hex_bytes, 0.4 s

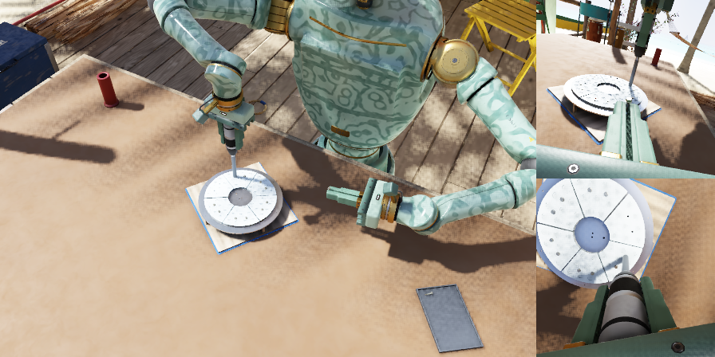R -90 807 841, 1 100 -1, -87 1 50, 33. L 152 856 715, -93 7 37, 37 0 93, 2. Base. Camera 976, 0 75 66, 100 0 0

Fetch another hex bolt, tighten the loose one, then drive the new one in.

800800800800800800CB6800800800800800800F37800800800
